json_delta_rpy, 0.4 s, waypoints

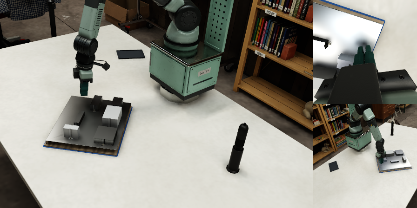R 433 -142 832, 6 -4 -100, -32 -95 2, 6. Camera 1040 1032 1687, -54 -62 -57, -78 62 7

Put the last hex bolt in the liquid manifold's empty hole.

{"arm": {"position": {"x": 62.5, "y": 68.5, "z": 2.6}, "rotation": {"roll": 2.2, "pitch": 5.6, "yaw": 30.1}, "grip": 0.06}}
